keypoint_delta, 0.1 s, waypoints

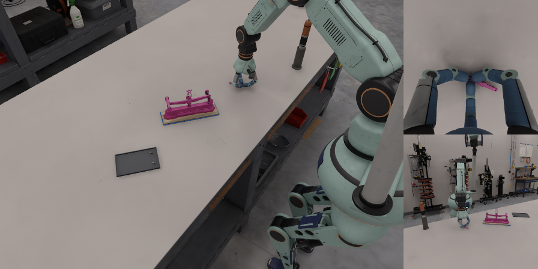R 176 836 1089, 0 100 0, -95 0 30, 8, tips 0 -13 131, 10 5 131, -10 6 131. Base. Camera 836, 0 73 69, 100 1 0

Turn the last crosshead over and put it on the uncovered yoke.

R500500500495499501504499499t500501500i498499500m501500500 B500500500
